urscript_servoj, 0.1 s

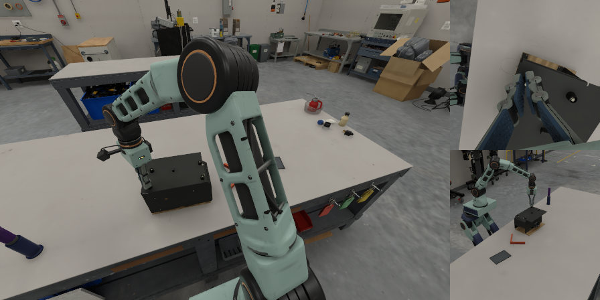R joints -4 32 32 93 -14 60 -79, 476 260 188, -4 6 -100, 87 49 0, 5. Torso joints 305. Base. Camera 0 108 691, 72 -25 -65, -32 -95 0
servoj([-0.0771, 0.5533, 0.5662, 1.6263, -0.2486, 1.0432, -1.3843])
rq_move(245)
set_torso([0.305])
set_base([0.000, 0.000, 0.0000])

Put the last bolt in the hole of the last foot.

servoj([-0.0781, 0.5560, 0.5647, 1.6295, -0.2507, 1.0376, -1.3825])
rq_move(255)
